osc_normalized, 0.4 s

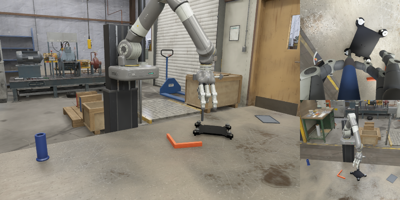R 497 227 151, 0 0 -100, 88 -47 0, 22, tips 0 -26 157, 30 94 176, 0 20 160, -30 94 176. Base. Camera 1335 -644 426, -83 52 -22, 53 85 0

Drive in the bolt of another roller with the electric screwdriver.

[-0.015, -0.012, -0.001, 0.000, 0.000, 0.000, 0.90, 0.000, 0.000, 0.000, 0.000, 0.000, 0.000, 0.000, 0.000, 0.000, 0.000, 0.000, 0.000, 0.000, 0.000, 0.000]
